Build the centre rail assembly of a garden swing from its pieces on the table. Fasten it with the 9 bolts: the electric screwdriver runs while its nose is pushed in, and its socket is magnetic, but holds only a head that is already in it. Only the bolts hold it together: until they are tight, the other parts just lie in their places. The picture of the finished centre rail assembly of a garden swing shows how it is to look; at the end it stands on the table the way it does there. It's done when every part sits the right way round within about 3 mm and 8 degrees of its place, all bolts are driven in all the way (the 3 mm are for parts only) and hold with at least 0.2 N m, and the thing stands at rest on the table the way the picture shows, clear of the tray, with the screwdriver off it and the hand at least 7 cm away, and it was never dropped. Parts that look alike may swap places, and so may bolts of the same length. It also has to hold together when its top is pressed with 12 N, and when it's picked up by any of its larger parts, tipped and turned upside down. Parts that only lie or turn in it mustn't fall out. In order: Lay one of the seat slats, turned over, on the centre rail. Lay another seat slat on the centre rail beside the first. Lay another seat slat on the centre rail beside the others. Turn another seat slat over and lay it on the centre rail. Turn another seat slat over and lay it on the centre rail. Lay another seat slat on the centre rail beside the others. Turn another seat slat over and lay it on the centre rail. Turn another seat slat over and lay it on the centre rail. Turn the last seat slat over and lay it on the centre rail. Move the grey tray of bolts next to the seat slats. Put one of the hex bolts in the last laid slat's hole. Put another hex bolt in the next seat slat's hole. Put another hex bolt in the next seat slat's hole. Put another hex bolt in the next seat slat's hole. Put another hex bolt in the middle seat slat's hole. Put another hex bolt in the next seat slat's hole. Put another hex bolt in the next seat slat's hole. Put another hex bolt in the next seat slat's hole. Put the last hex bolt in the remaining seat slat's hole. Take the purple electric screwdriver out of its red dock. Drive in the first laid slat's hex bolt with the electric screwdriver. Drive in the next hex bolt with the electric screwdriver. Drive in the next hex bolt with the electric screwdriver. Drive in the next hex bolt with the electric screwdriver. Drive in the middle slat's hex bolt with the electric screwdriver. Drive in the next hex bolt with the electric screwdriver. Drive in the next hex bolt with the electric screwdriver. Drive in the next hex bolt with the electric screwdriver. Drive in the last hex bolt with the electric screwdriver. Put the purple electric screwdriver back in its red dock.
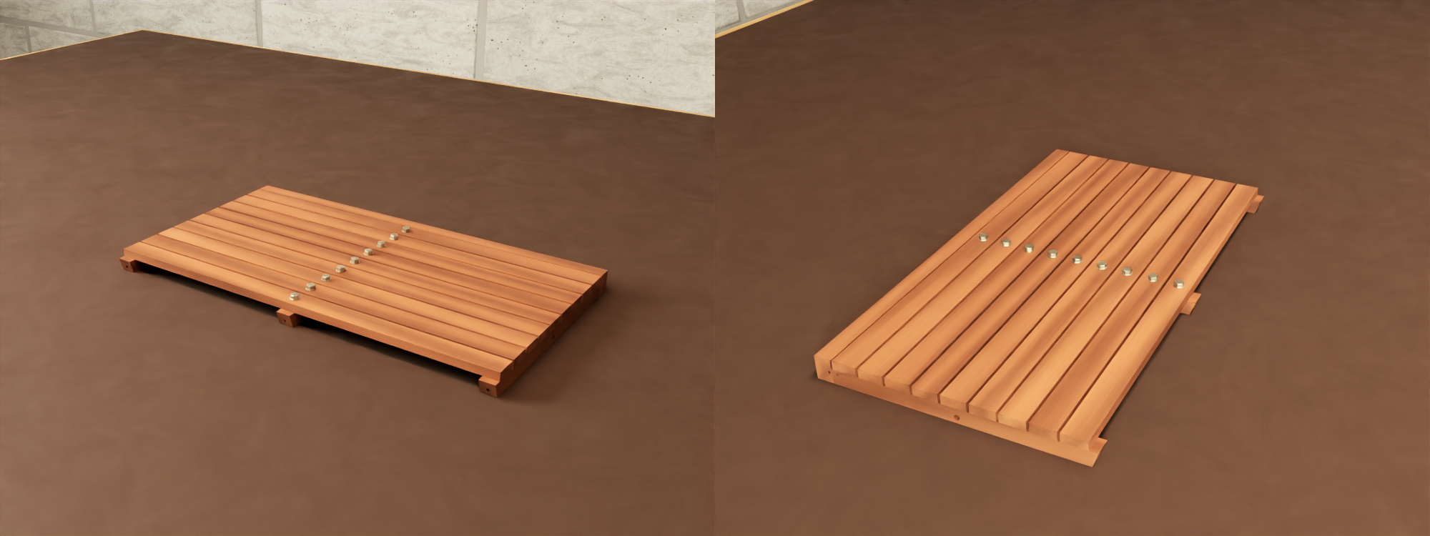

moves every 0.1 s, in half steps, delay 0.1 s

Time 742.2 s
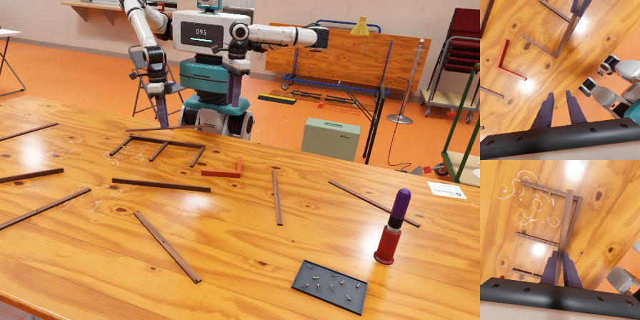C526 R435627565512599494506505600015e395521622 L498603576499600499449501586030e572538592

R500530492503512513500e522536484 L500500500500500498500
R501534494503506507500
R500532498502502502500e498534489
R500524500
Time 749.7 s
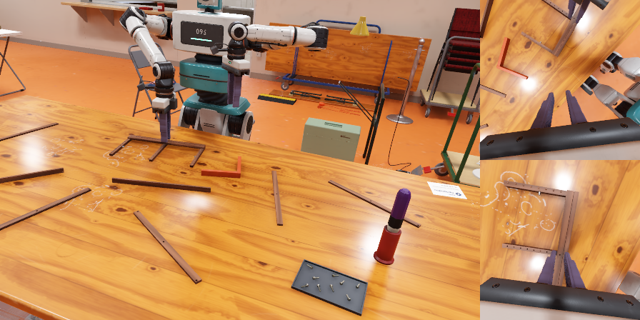C526 R435638565502600498515502599021e396536617 L498603576501600498450502586030e572538592

R498466502
R498478500
R500492500
hold
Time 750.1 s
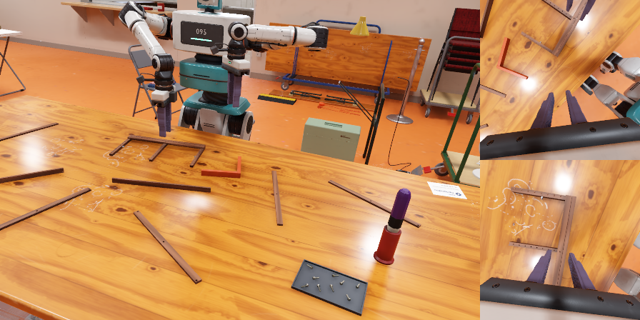C526 R435632565502600498515502599044e395532618 L498603576501600498450502586030e572538592

hold
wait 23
R513504497500500500495
R536510493
R561514490500500500487e546530487
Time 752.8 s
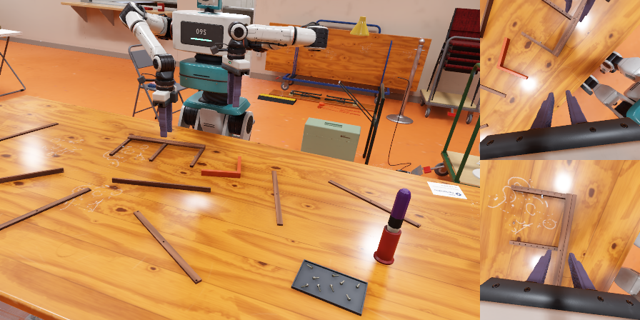C526 R437633564502600498515502599044e396533618 L498603576501600498450502586030e572538592

R578514488e554544487
R578514490500500502495
R565518491e551540492
R544520493498500500500 Le502498500
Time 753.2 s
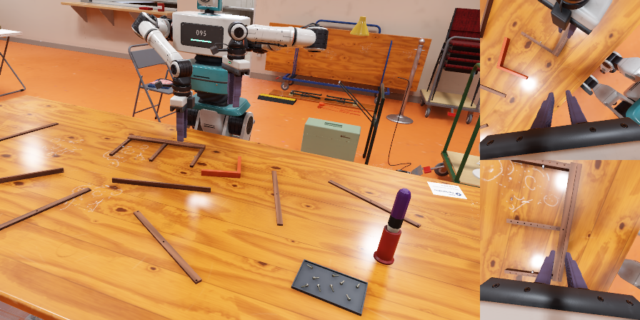C526 R453636562501600498515502599026e408541615 L498603576501600498450502586030e571539592

R519520496
R507516497
R502506498
R502506500
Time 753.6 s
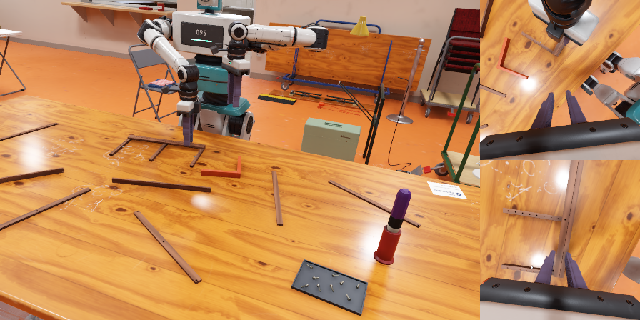C526 R458640561501600498515502599026e412547615 L498603576501600498450502586030e571538592

R500506500
R498504500
hold
hold
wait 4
